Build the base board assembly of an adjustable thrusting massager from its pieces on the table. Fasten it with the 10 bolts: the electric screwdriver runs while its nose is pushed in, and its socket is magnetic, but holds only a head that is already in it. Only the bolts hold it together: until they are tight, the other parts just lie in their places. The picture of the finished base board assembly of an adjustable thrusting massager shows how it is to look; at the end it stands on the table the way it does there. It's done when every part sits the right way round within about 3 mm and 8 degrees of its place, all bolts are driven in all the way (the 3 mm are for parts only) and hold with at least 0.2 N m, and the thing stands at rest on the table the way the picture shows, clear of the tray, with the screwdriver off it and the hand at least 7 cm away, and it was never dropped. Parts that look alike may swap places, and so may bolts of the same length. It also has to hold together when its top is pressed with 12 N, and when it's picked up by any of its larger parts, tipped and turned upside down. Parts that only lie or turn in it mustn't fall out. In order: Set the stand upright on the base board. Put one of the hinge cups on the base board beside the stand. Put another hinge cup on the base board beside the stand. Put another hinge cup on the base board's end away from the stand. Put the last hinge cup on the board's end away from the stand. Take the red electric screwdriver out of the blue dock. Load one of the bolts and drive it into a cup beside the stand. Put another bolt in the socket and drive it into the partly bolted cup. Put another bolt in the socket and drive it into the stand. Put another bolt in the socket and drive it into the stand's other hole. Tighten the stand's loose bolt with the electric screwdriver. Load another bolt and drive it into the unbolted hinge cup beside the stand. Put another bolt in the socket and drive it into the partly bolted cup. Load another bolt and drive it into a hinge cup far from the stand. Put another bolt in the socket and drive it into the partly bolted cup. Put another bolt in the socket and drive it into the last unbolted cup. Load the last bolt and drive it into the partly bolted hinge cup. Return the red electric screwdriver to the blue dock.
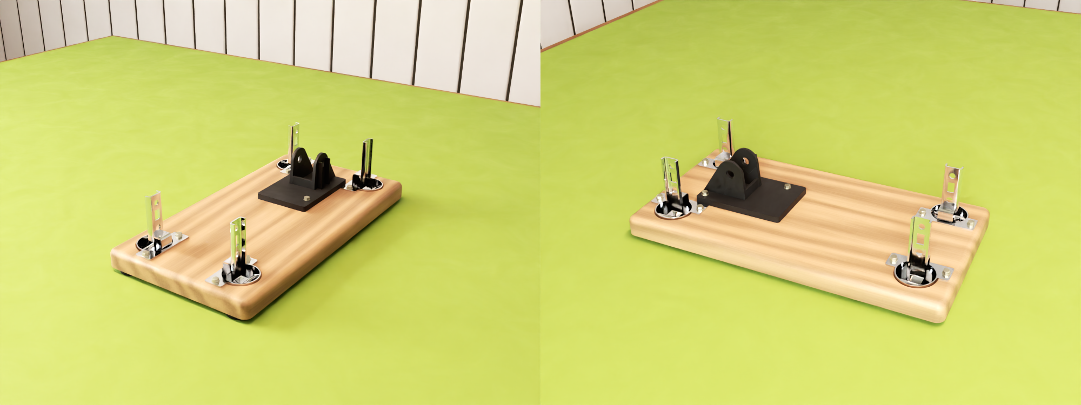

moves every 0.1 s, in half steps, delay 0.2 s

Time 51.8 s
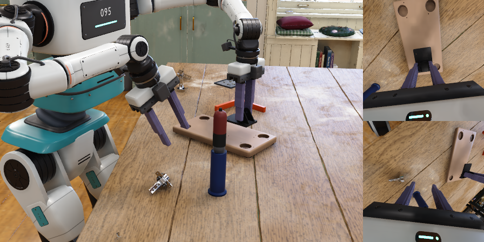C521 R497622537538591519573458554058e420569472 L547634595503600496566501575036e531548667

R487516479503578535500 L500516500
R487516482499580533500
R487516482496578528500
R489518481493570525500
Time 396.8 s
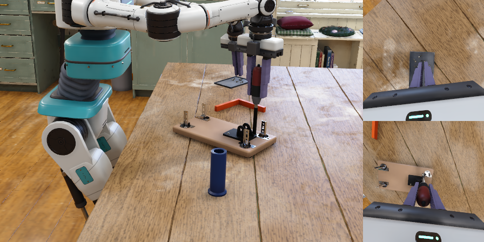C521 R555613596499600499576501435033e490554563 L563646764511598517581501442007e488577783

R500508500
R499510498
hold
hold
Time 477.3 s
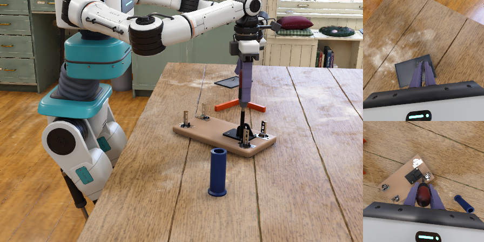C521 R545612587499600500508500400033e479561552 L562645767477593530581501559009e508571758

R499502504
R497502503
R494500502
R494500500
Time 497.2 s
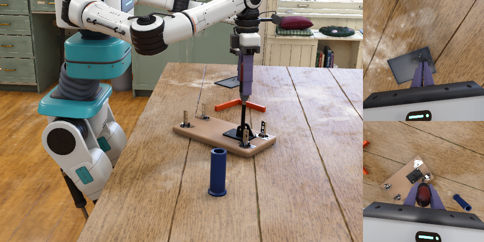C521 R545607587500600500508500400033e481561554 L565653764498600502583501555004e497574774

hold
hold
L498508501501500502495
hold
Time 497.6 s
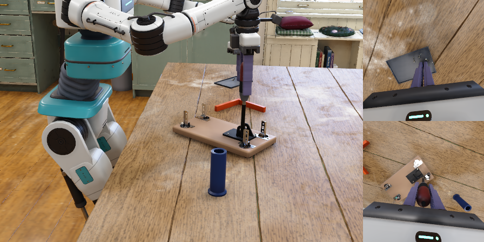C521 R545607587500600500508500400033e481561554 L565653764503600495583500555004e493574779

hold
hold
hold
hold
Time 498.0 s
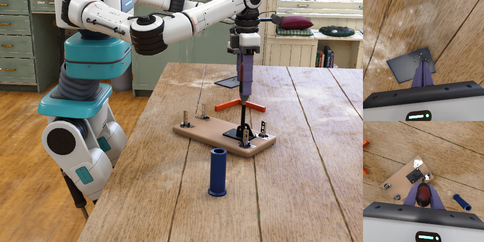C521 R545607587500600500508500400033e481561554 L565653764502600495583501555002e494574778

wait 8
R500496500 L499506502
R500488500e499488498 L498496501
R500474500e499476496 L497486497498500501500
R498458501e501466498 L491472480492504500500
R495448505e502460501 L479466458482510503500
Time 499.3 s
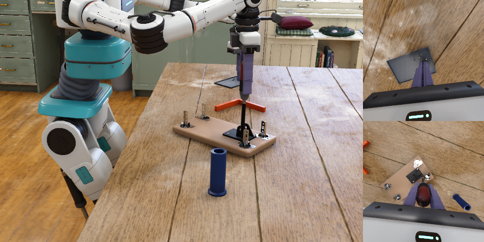C521 R545605587500600500508500400033e481560553 L564653764502600495583501555002e493574779

R492450525500502500500e505454505 L463472431468518504500e480496518
R486462549500504500500e508454508 L450484410458522505500
R478476574500506500500e512470515 L445490399452524504500e469520523
R474482591500508500500e519468524 L446484394449526501500
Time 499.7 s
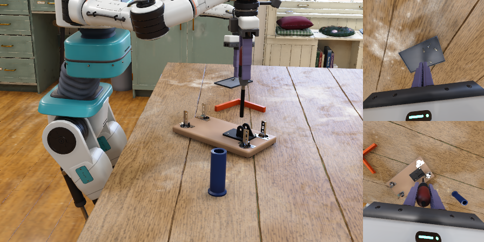C521 R544595591500600500507500400033e481551553 L558646752499597477588511545002e490573782

R470488601501508502500 L439486394448526499500
R470486605502508499500 L442480395445524496500
R464490600500508500500 L444480397445522496500
R466488598501508502500e526470543 L445478399447520493500
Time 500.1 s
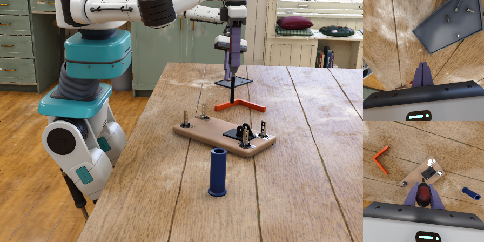C521 R538592612500600500501500400033e485545559 L545643729492582443595524520002e483577787

R470490599502508501500e525460547 L443480401446518489500
R470490599502508499500 L444480403445516487500
R468492599500508500500 L445478401445514487500
R466492600500508500500 L445478401447512487500
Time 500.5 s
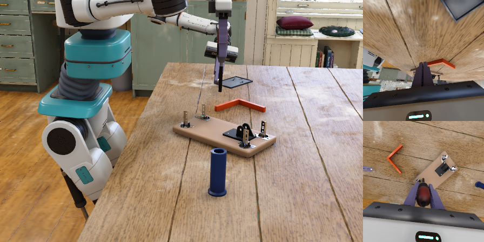C521 R531590634499600500494500400033e492539569 L533638707486553417598520496002e477584788

R468492597502508499500 L447480408451510486500
R469494597502508499500 L452482418456506489500
R469494595502508499500 L463488429469504494500
R472496590502508499500 L475494444484502496500
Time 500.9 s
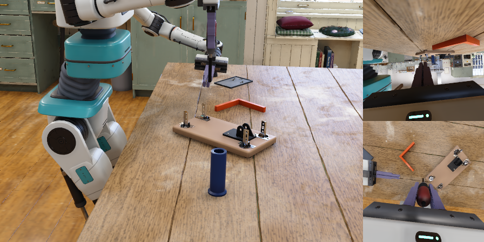C521 R523588656500600500488500401033e498536584 L521634686482519404598506482002e471596783

R477506570500506500500 L487498464495500497500
R484516548500504500500 L493500479
R492518525 L497500490500500500500
R498514507
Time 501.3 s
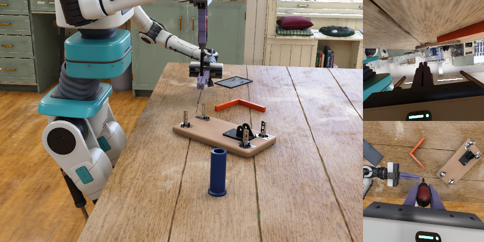C521 R518589674500600500483500402033e501534600 L516633675481509402598501481002e469603778

R500506500
hold
hold
hold
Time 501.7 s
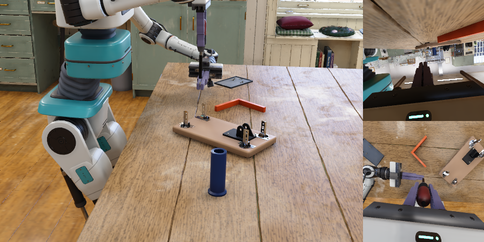C521 R517592676500600501482501402033e502536602 L516633675481509402598501481002e469603778

hold
hold
L500500500500500500509
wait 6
L500500500500500500509
L500500500500500500509
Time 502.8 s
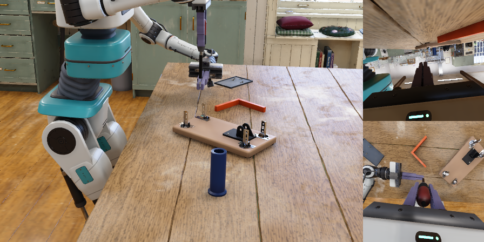C521 R517592676500600501482501402033e502536602 L516633675481509402598501481003e469603778

hold
L500500500500500500509
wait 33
R500500500
R499506498
R499514498
R499516498
R500512500
R500508500
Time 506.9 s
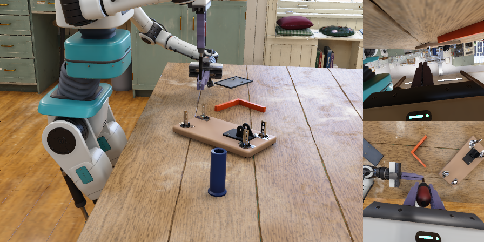C521 R517594676500600501482501402033e502536602 L516633675481509402598501481003e469603778

R498508501
L499498498494500502500
R498504501 L499496498488500501509
L500498500490500501500
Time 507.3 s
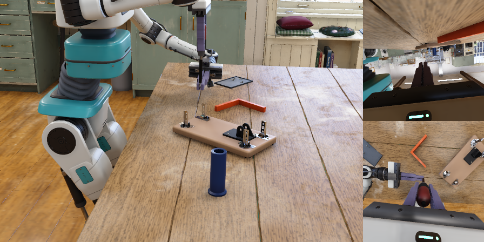C521 R517596676500600501482501402033e502538602 L516633675481509402598501481003e469603778

R501502502
hold
R499500502
R499502504
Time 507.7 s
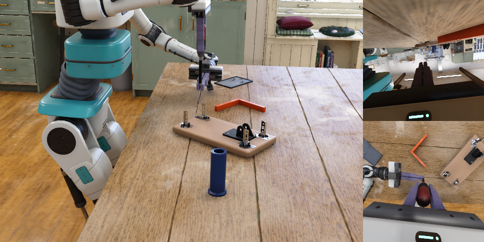C521 R517596676500600501482501402033e502538602 L516633675481504402598501481003e468605776

hold
R502506501
R502510499
R501510498
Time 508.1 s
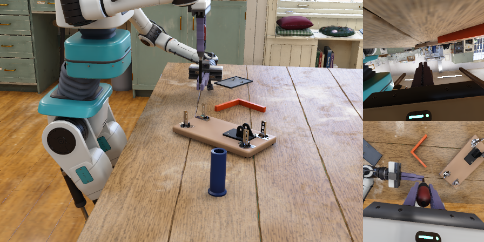C521 R517597677500600500482500402033e502538603 L516633675481504402598500481003e468605776

R499510498 L499494498
R499510498
R502508499
hold
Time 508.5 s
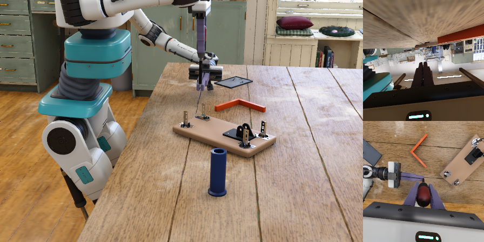C521 R517598676500600500482500402033e502538602 L516633675481504402598501481003e468605776

R502506501
R501504502
R499498498500500500500 L500502500500500500500
hold
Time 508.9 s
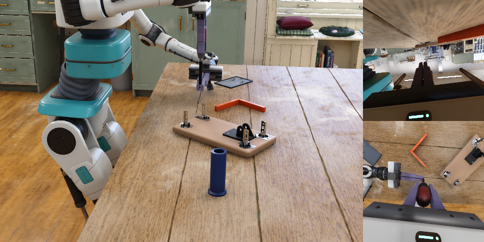C521 R517598676499600500482500402033e502539602 L516633674481504402598501481003e468605776

hold
hold
hold
L500498500
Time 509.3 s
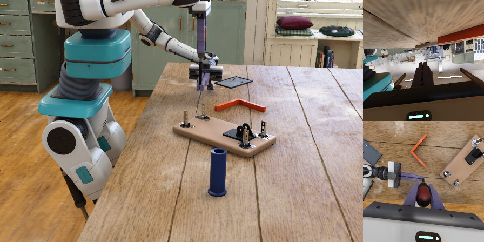C521 R517598676499600500482500402033e502539602 L516633674480505402598501480003e468605776

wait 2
R500496500 L500494500
R500492500 L499492498498500501500
R500492500
R500492500
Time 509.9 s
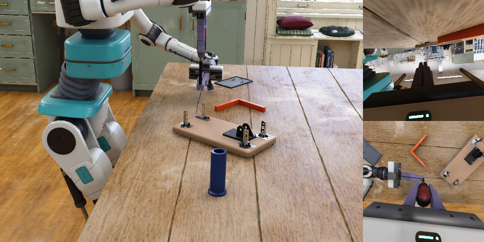C521 R517597676499600500482500402033e502538602 L516633674481505402598501481003e468605776

hold
R501494502
hold
hold
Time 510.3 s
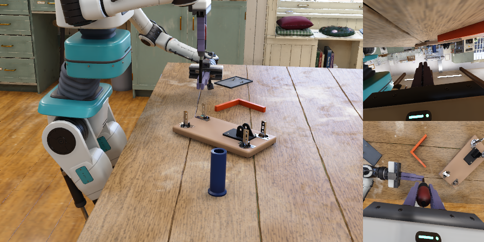C521 R517596676499600500482500402033e502538602 L516632674481503402598501481003e468605776

hold
hold
L498502501
hold
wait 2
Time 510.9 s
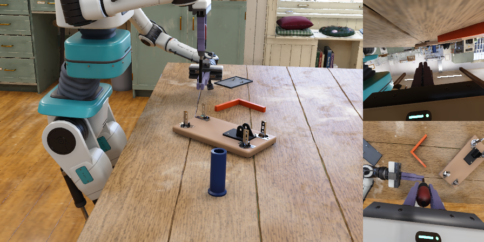C521 R517596676499600500482500402033e502538602 L516632674481504402598501481003e468605776

hold
hold
R500498500
R500500500
R500502500 L500502500500500500514
R500502500 L500500500
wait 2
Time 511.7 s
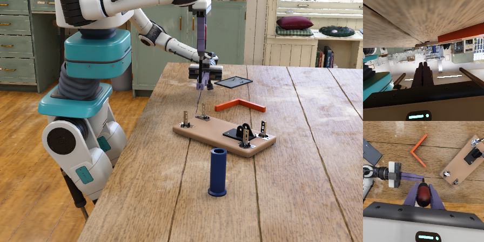C521 R517596676499600500482500402033e502538602 L516633674481504402598501481003e468605776

hold
hold
hold
hold
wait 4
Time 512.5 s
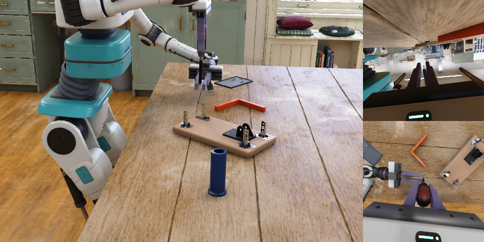C521 R517596676499600500482500402033e502538602 L516633674481504402598501481017e468605776

hold
hold
hold
hold
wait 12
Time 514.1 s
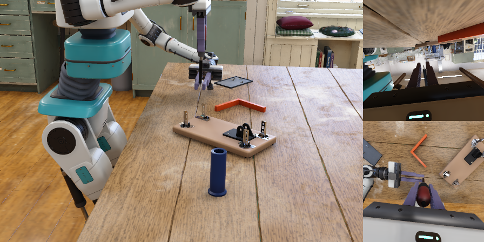C521 R517596676499600500482500402033e502538602 L516633674481504402598501481017e468605776

hold
hold
hold
hold
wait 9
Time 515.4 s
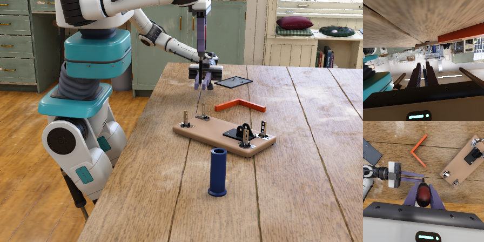C521 R517596676499600500482500402033e502538602 L516633674481504402598501481017e468605776

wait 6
R501496498 L501500504
R503490495 L504498514
R508484481500496500500 L511500528508498508500
R514482459500492500500 L520502546520496520500
R520486435500490500500 L530506560531492533500
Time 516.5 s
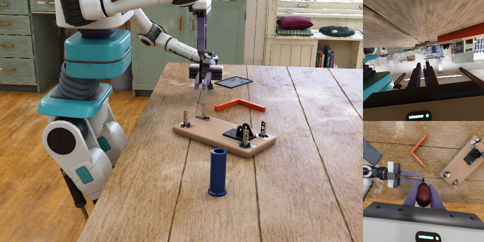C521 R518596676499600500482500402033e502538602 L516632676481504402598501481017e468605777

R528492416500488500500 L539510568544486549500
R533498407500486500500 L542512574552480557492
R533500405500486500500 L543514576556474558500
R533498405498486501500 L543512578556468556500
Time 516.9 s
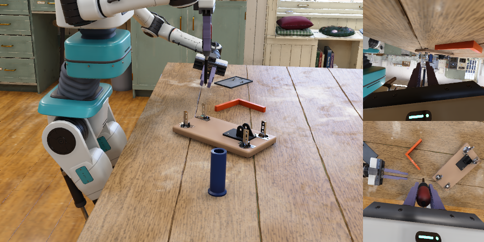C521 R522593662500600501490501400033e500537590 L523633688484522404595529491017e471595784

R533496405498486501500 L544510580555462552500
R535498404500486500500 L544508582556456549500
R535500406500486500500 L546506581555450546500
R536502408500486500500 L548506581552446540500
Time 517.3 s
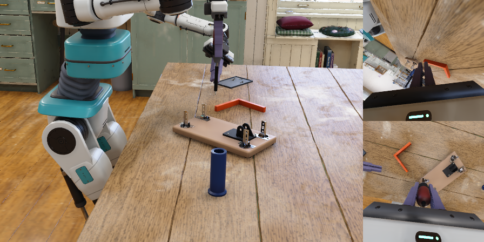C521 R530593640499600501501501400033e495540574 L533635705489555417572562532007e477582789

R536500408499486498500 L550508580551442536500
R536498408499486498500 L550508580552438532500
R536500408498486501500 L546508583552436526500
R534500408498486501500 L545508583551434520500
